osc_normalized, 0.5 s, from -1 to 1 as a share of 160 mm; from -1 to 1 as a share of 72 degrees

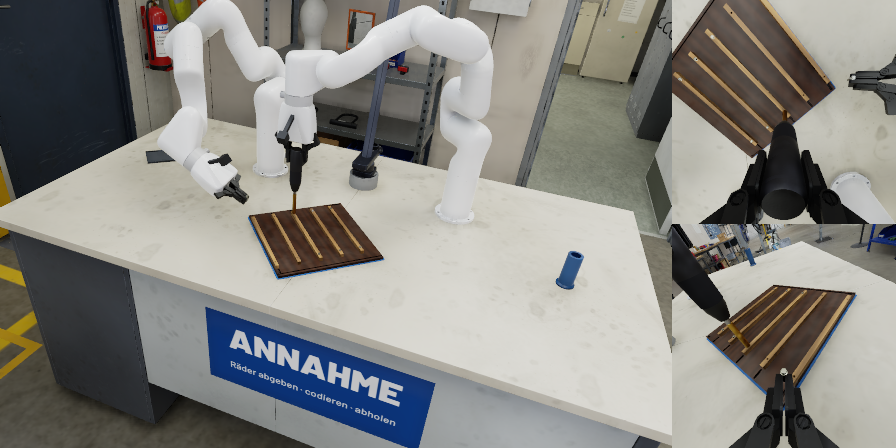R 400 -256 81, 1 88 -48, 96 -15 -25, 2. L 322 -115 212, 1 0 -100, 0 -100 0, 35. Camera 1533 415 805, -81 -26 -52, -35 93 7

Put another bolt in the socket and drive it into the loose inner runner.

[0.081, 0.338, -0.089, 0.047, -0.176, 0.096, 1.00, -0.001, -0.004, -0.003, 0.000, 0.000, 0.000, 1.00]
